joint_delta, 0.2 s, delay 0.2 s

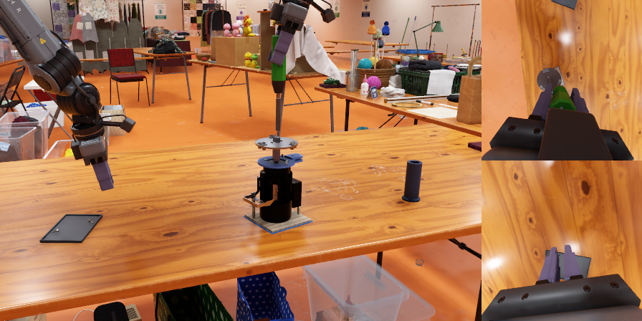R joints 35 59 -116 99 -14 -20 -139, 135 -290 878, -7 23 -97, 93 -32 -15, 14. L joints 72 42 -100 125 -64 -10 48, 285 88 1151, -16 -30 -94, -87 49 -1, 37. Torso joints 719. Base. Camera 1160 -602 1236, -79 53 -29, 56 83 -1

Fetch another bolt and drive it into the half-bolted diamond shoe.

R482472500468417359588504 L501501501501500501501463 B500500500
